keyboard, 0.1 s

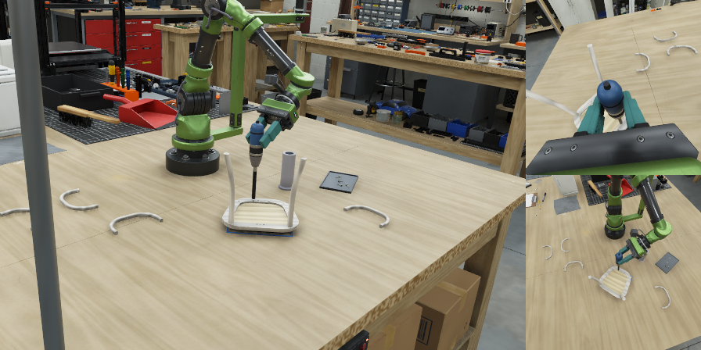R 12 401 1285, -51 57 -64, -78 0 63, 35. Camera 596, 2 36 93, 100 -6 0

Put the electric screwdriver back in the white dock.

> r6 x10
